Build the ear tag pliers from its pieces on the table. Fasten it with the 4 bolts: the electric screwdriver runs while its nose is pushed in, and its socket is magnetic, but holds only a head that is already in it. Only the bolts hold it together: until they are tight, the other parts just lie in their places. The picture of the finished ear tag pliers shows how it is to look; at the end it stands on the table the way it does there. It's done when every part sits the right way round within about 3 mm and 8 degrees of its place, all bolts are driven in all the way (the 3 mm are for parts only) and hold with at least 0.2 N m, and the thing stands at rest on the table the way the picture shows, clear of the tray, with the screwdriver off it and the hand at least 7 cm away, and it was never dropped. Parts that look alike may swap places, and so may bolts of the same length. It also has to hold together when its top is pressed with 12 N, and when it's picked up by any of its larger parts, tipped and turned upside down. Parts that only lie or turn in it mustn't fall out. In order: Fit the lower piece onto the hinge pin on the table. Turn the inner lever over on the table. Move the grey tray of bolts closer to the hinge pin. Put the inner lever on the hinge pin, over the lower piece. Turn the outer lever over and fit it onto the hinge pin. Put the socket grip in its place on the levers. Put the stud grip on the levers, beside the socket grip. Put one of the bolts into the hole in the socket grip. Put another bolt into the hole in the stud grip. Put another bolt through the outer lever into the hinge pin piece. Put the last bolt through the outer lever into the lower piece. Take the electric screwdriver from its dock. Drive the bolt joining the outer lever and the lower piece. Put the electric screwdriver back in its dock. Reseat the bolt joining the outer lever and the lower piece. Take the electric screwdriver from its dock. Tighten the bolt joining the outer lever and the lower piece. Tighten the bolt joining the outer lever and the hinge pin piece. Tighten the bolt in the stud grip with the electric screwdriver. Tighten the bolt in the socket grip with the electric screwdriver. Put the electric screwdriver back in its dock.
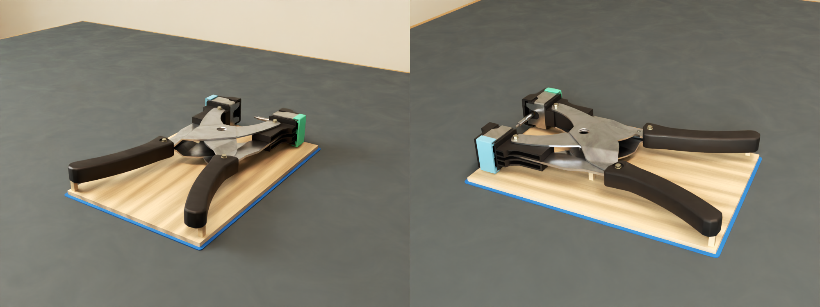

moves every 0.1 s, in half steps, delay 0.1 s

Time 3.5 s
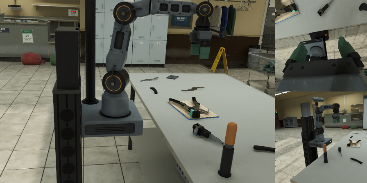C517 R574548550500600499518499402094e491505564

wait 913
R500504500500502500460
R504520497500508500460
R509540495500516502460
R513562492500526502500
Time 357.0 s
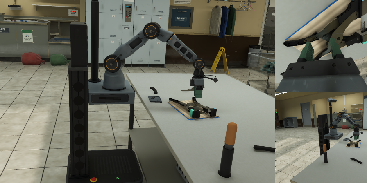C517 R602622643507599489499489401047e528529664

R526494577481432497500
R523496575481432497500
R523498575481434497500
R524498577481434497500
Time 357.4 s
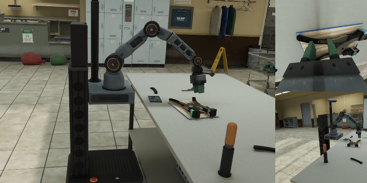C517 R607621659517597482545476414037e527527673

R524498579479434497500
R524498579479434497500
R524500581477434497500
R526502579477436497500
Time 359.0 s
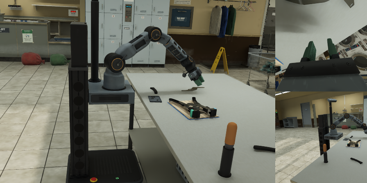C517 R626624727562579494547470583037e531538702

R524506581470438488500
R521506576472442488500
R518508568476448489500
R514510555480458491500
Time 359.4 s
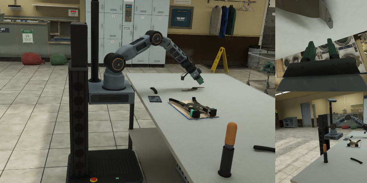C517 R631626744568574506505488599037e533545708

R510512539487470492500
R507512521493484495500
R503506510498492498500
hold
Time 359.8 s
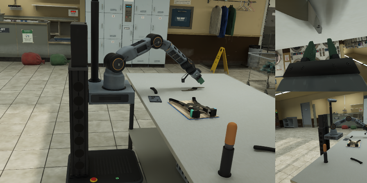C517 R633628753569571513482499598037e534550711

hold
hold
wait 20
R500502500
R500508498
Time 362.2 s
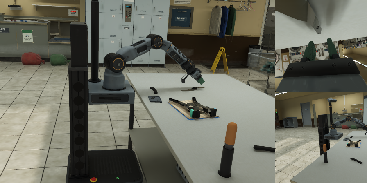C517 R633628753569571514480500598037e535551711

R500516498
R500526498
R500532500
R500530500
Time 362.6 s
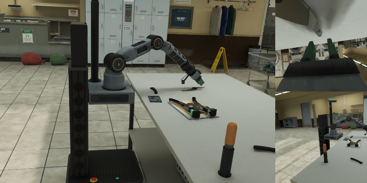C517 R633631753569571514480500598037e535552711

R500522502
R500516502
R500510502
R500504500
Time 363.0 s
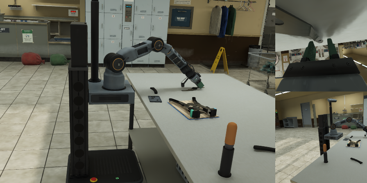C517 R633637753569571514480500598037e536556712

hold
hold
R500500500500500498463
hold
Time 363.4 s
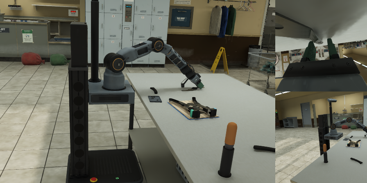C517 R633637753569571514480500598037e536556712

R500500500500500500500
hold
hold
hold
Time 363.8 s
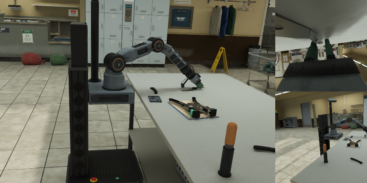C517 R633637753569571514480500598020e536556712

hold
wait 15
R500494498
R500488498
R497480492500504500500
